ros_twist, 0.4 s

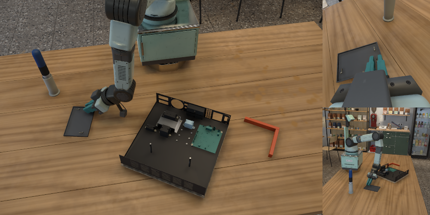R 274 -366 22, -26 -73 -63, -94 33 0, 11. Camera 1050 -164 892, -64 8 -76, 15 99 -2

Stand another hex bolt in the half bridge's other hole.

twist: {linear: {x: 0.000, y: 0.000, z: 0.000}, angular: {x: 0.00, y: 0.00, z: 0.00}}
gripper: {position: 0.004}
